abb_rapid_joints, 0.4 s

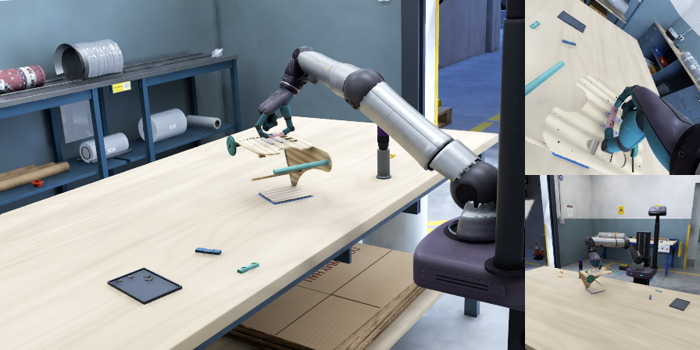R joints 5 55 -49 38 -104 -98 91, 685 -102 184, 0 0 -100, 48 87 0, 28, tips 16 17 108, 16 76 109, 7 45 62, -10 43 56, -22 42 51. Torso joints 497. Base. Camera -430 1381 622, 59 -75 -28, -79 -60 -6
MoveAbsJ [4.6,55.4,-49.3,37.9,-103.7,-97.7,91.2], vmax, fine, tool0;
g_MoveTo 28.3;
Set_thumb [15.6,17.3,108.1];
Set_index [15.8,76.2,109.4];
Set_middle [6.6,45.0,62.4];
Set_ring [-9.8,42.5,55.9];
Set_little [-21.7,42.1,51.1];
Set_torso [496.6];
Set_base [0.0,0.0,0.0];

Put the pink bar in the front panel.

MoveAbsJ [3.0,54.7,-49.9,41.8,-103.8,-95.4,90.1], vmax, fine, tool0;
g_MoveTo 25.4;
Set_thumb [15.4,19.2,108.4];
Set_index [15.6,74.1,109.3];
Set_middle [6.6,45.0,62.8];
Set_ring [-10.0,42.3,55.6];
Set_little [-21.1,41.3,51.8];
Set_base [0.0,0.1,0.0];
